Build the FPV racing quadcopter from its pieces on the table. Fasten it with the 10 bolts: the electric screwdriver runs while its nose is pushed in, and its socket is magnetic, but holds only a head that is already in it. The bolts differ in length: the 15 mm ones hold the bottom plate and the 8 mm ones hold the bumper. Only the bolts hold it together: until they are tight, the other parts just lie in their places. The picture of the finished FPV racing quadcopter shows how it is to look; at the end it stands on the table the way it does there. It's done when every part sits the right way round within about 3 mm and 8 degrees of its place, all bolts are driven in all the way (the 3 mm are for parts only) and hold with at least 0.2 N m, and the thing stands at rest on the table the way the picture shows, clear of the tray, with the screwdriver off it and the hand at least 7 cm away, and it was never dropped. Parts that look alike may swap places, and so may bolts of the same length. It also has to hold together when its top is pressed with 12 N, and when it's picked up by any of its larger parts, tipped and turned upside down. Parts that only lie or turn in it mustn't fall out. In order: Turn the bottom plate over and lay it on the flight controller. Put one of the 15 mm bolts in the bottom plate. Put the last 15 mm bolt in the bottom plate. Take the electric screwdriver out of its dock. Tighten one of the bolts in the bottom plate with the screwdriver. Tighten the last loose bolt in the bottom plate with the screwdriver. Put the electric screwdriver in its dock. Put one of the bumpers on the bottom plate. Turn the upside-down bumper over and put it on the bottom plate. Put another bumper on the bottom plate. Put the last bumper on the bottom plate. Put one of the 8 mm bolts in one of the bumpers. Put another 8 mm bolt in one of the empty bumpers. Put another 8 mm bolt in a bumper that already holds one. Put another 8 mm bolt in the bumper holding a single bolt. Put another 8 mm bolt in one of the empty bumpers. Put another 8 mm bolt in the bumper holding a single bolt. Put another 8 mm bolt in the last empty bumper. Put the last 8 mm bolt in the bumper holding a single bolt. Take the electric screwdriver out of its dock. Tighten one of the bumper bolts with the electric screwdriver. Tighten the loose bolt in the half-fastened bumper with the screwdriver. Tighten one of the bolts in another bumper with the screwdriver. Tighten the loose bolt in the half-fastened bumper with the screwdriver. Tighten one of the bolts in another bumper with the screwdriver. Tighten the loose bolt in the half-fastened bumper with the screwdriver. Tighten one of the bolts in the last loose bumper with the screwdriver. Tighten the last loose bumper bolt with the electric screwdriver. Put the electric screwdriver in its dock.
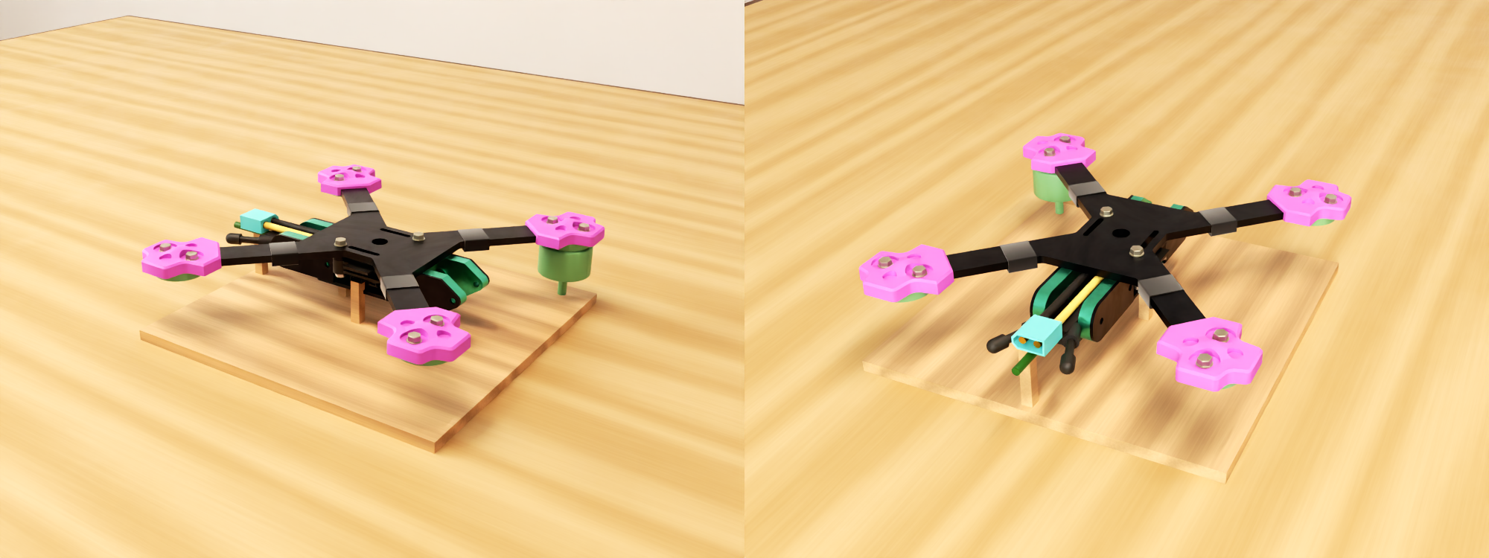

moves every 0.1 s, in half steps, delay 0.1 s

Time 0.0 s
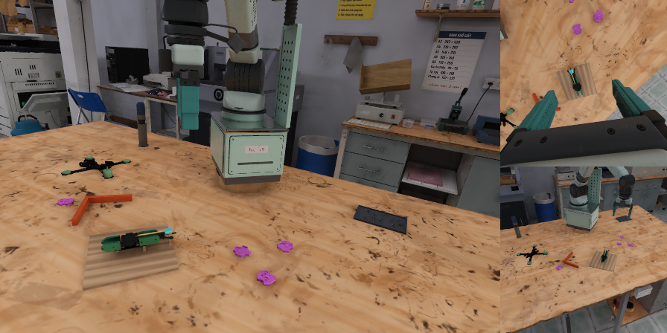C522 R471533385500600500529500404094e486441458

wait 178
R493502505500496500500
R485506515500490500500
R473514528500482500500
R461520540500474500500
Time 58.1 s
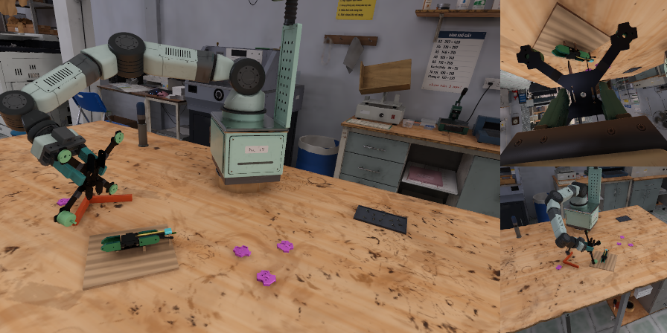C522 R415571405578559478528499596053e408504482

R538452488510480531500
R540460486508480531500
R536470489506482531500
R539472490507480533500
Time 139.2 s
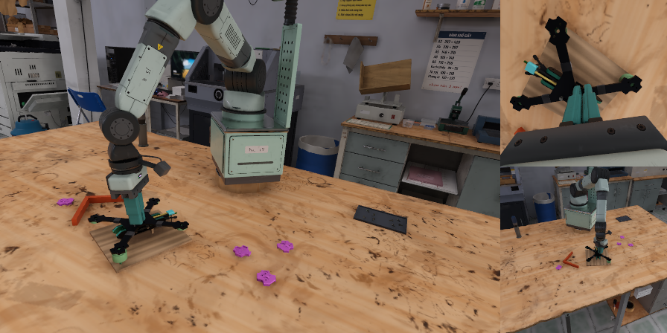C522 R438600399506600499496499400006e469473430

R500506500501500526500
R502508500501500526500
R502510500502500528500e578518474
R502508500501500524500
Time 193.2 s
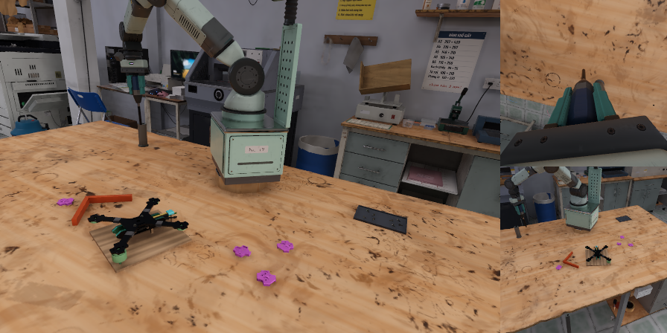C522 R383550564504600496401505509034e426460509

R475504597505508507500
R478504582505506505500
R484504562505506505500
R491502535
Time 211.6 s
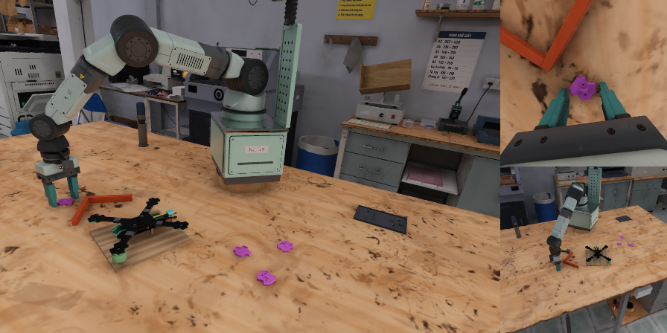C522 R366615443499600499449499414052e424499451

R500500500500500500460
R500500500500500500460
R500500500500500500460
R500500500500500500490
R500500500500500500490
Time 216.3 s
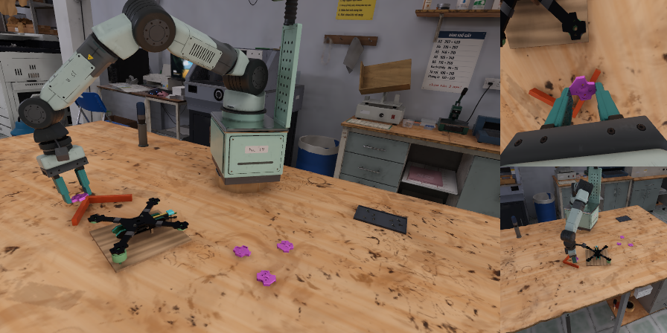C522 R394598419523597500434516426040e439488440

R564474442501514484500
R546480456502510487500
R533486471502508489500
R516494487
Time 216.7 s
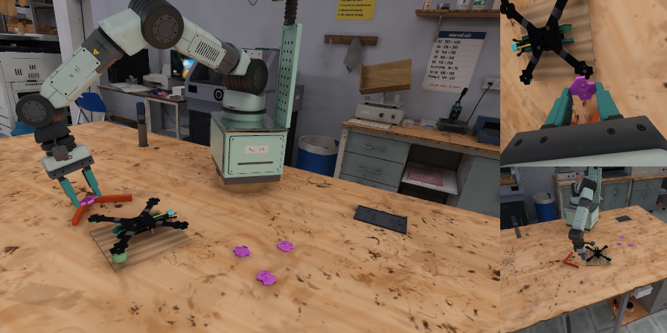C522 R404594410533595499431523432040e443487437

R507498495
hold
hold
hold
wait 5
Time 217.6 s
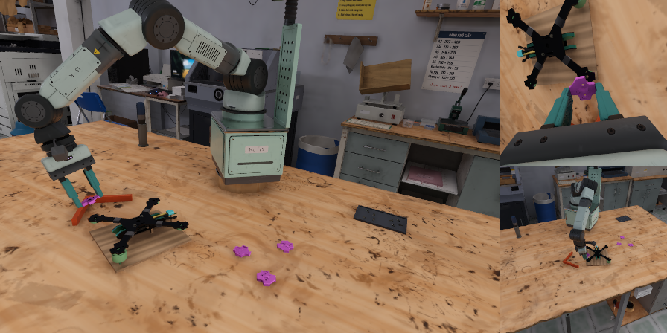C522 R405593409534594499431524432040e443487437

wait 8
R500504498
R502510498
R505518495
R509526494
R511532494
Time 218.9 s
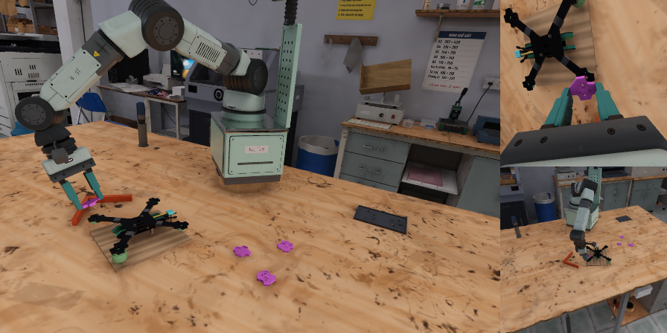C522 R406596408534594499431524432040e443489436

R509528496
R507522496
R504512497
R502508500
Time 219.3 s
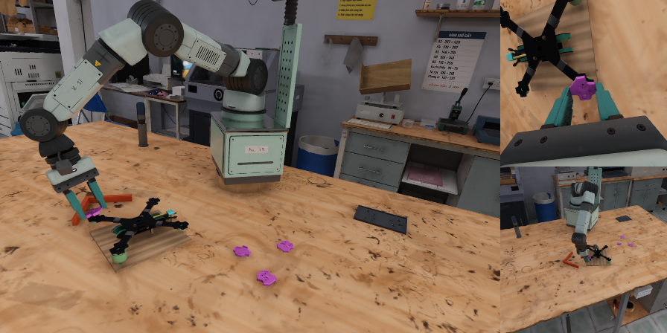C522 R408601408534594499431524432040e443492435

R500506500
R502506500
R504504499
R506500501
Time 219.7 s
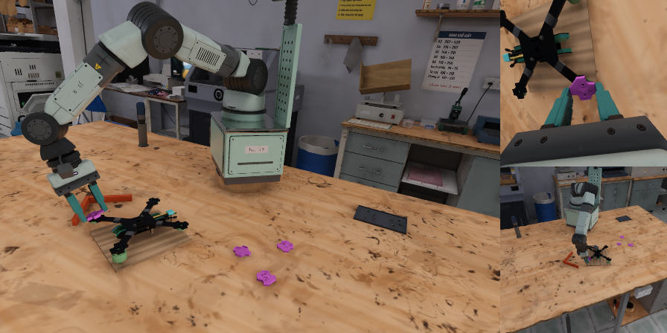C522 R408603407533594499431524432040e443493435

R506500501501500504500
R506500501500500508500
R506502499501500514500
R504502499500500520500
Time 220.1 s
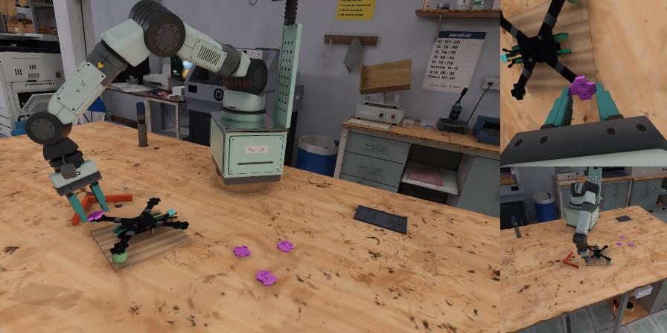C522 R409603408530595499430522432040e445491434

R502504500500498522500
R502504500500498522500
R504504499502500522500
R504504499502500522500
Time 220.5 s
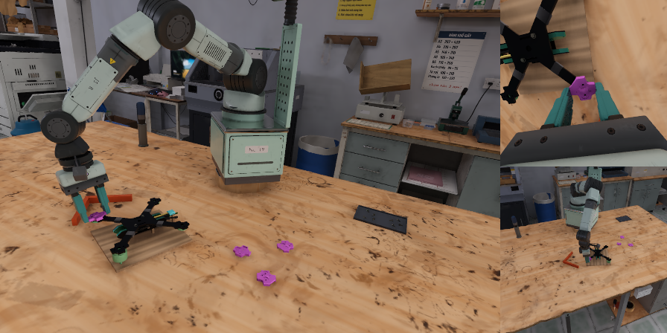C522 R409603408514599499427509432040e453486431

R504504499502500520500
R504504499501500516500
R504504499500500510500
hold
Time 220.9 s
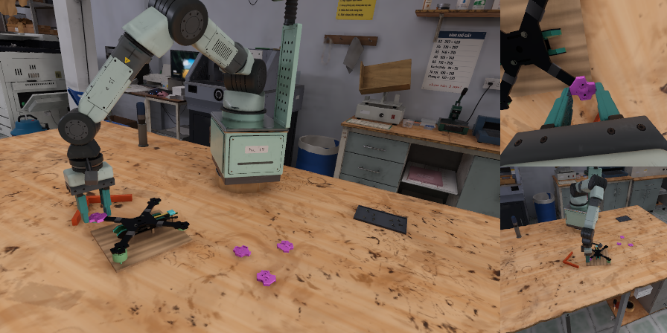C522 R409604407500600500426500432040e459484429

hold
hold
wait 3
R504502499500500498514
R504502499500500498512
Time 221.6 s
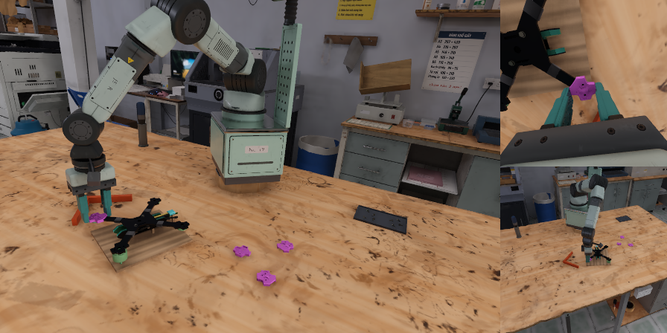C522 R409604408498600500426499432040e459484429

hold
hold
hold
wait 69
R500494500
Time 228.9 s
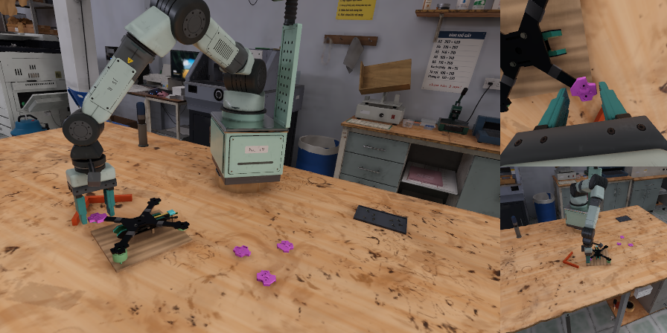C522 R409604407499600500426499432052e459484429

R504486499502498500500e514494497
R516476497
R532470496500494500500
R552468494500492500500
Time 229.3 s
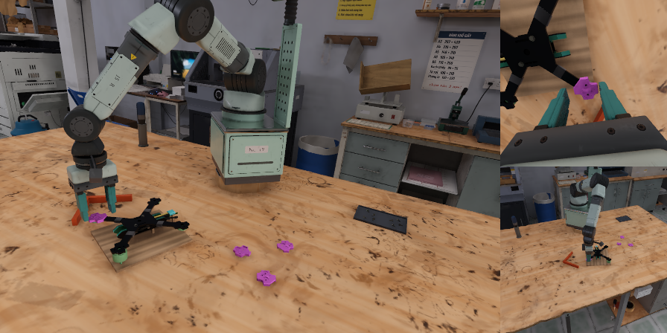C522 R412600407499600500428500431052e463480429

R571474490500488500500
R589480488500486500500
R596486489500486500506
R601492486500484500500
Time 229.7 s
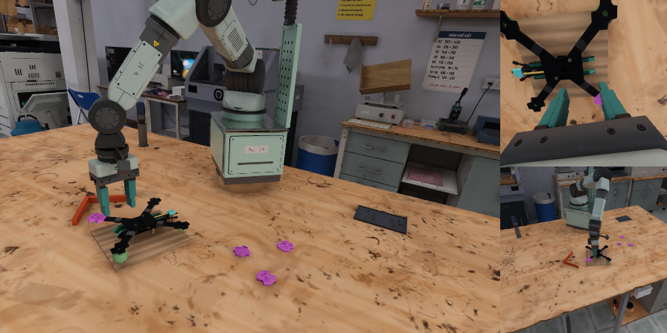C522 R429595405499600500434499425052e474472430

R601496484500484500500
R599498484502486500500
R599500486500486500500
R602504488500484500500
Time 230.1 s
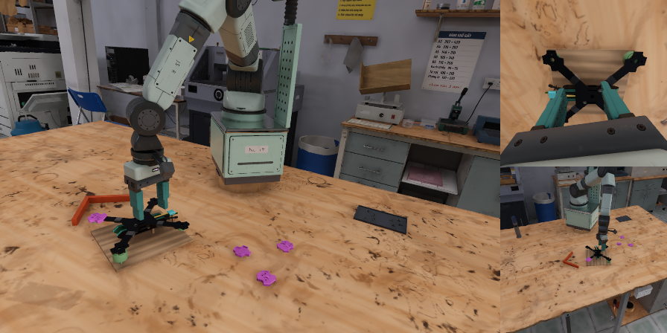C522 R450595402499600500443499418058e486468430

R602506488500484500500
R602508488500484498500
R602512488500484498500
R600512488500484500500
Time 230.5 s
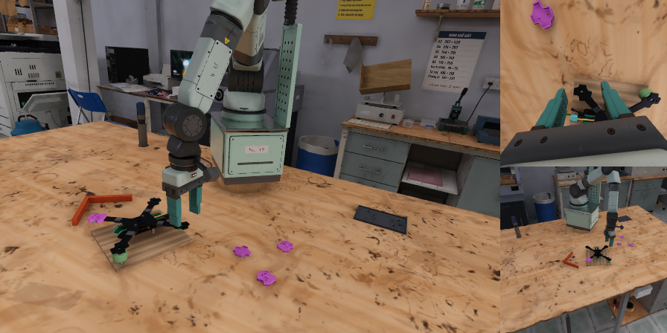C522 R468596400499600499451499413058e495466430

R605514487502484500500
R601518486500486500500
R599524486500486500500
R589524488500486500500
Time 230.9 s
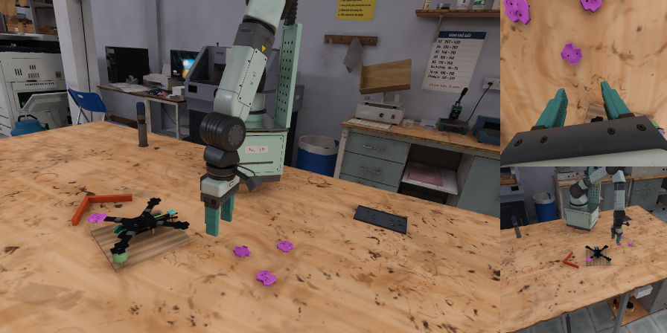C522 R492600397499600500462499407058e512469430

R573522489500488500500
R553518491500492500500
R531512494
R514506497500498498500
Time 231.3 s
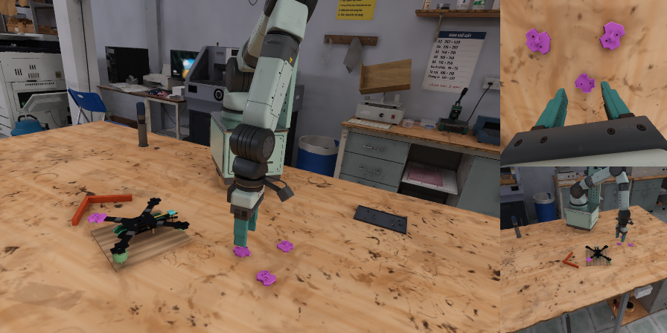C522 R504604395499600500468500405058e520473430

R504500499
hold
hold
hold
hold
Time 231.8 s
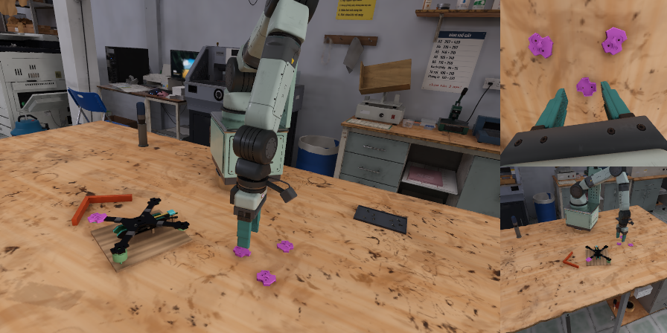C522 R504604395500600500469500405058e519472430

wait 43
R498498500500502502500
R496492499498504502500
R493486497495508505500
R489478494491514508500
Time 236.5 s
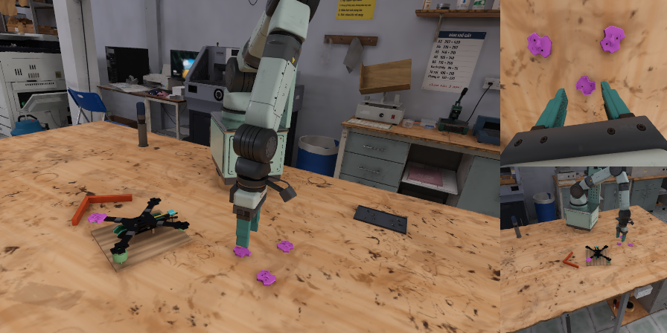C522 R503602395498600498466498406058e520471431

R485474495487520509500
R480474494486526511500
R480478494484528511500
R483484495482528512500
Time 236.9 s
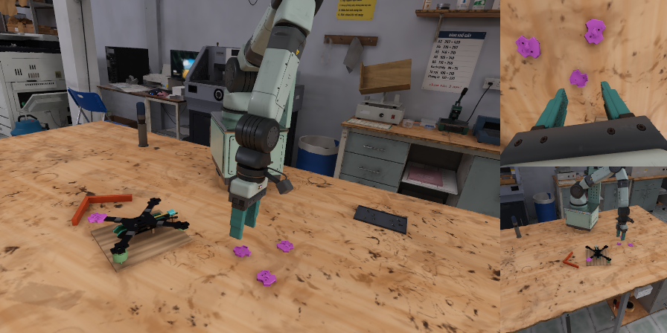C522 R500597393490599489451486414058e524468435

R481488496480528510500
R483492495479528508500
R485494495479528506500
R485496497479528506500
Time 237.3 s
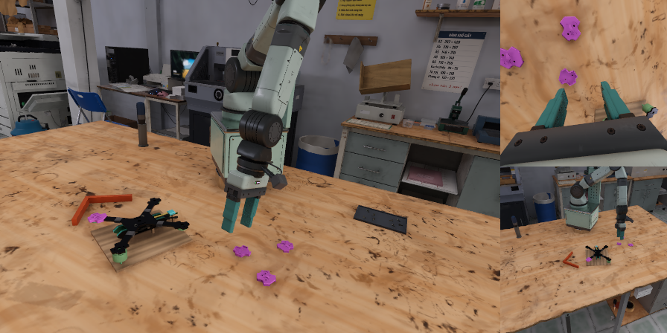C522 R496595392481596478436471429058e525465437

R487496495476526505500
R489496496476526503500
R489496496476524503500
R493496495476524501500
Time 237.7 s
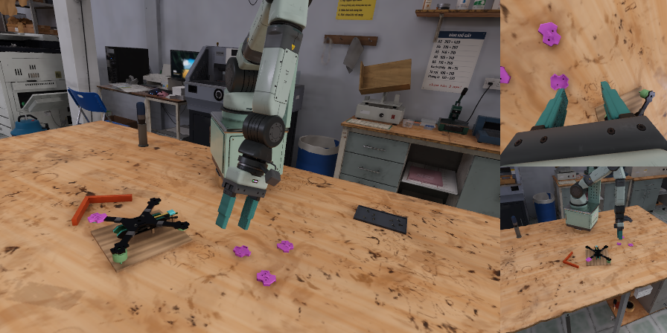C522 R493594391473590467425459448058e516463436

R495498497473524499500
R497498496473524497500
R498500498473522495500
R499500496472520493500
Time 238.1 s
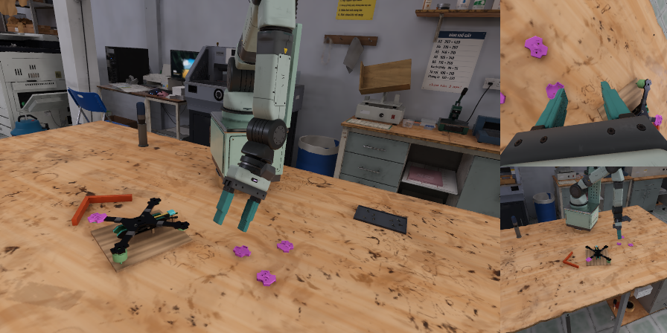C522 R493594391468584457419452467058e510464434

R500502498472520493500
R502502498472520493500
R504504499470520492500
R504504501471518489500
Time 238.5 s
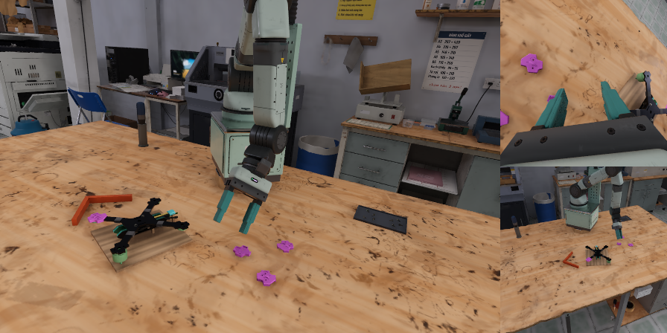C522 R493594390465576445413452489058e506468430

R506504501471516487500
R509506502471516486500
R511508502468516484500
R511508502468516484500
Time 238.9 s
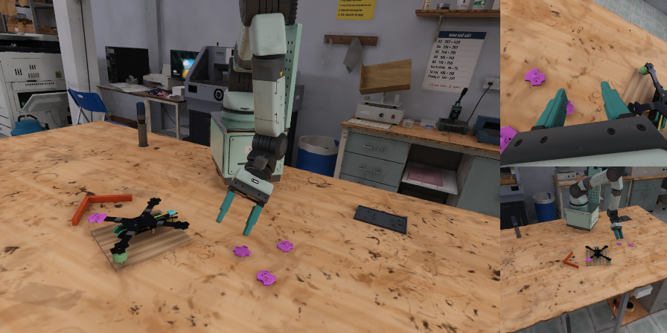C522 R494595391465565433408463512058e503476425

R511510502470514484500
R513512504470512482500
R513516505470512482500
R516520507472512481500
